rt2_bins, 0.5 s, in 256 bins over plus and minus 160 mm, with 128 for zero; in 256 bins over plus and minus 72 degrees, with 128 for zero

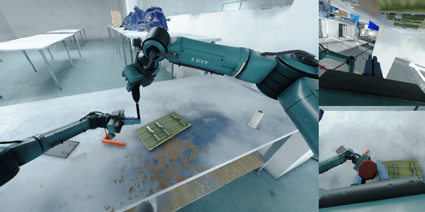R 551 48 1092, 50 40 -77, 63 -78 0, 30. L 542 47 923, -9 -100 0, 100 -9 0, 2. Base. Camera 117 -9 1299, 82 -8 -57, -10 -99 0

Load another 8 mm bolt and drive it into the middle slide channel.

0 128 128 128 129 128 128 253 128 130 129 128 128 128 243 128 128 128
